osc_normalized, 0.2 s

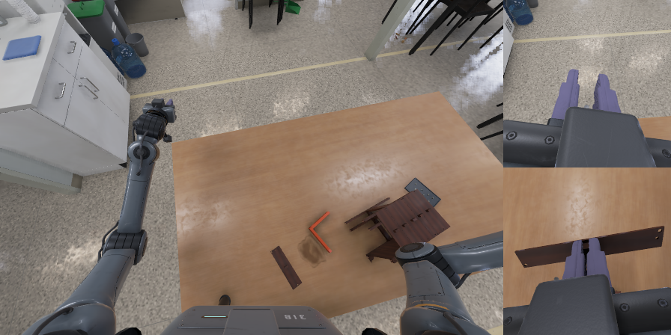R 333 -839 438, 31 -64 -71, -90 -44 0, 7. L 709 342 337, 89 14 -44, 7 -98 -19, 22. Base. Head 0 68. Camera 217 0 865, 37 0 -93, 0 -100 0

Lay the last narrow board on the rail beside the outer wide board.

[0.000, 0.000, 0.000, 0.000, 0.000, 0.000, 0.99, 0.000, 0.000, 0.000, 0.000, 0.000, 0.000, 0.54, -0.151, 0.357, 0.006, 0.000, 0.000]
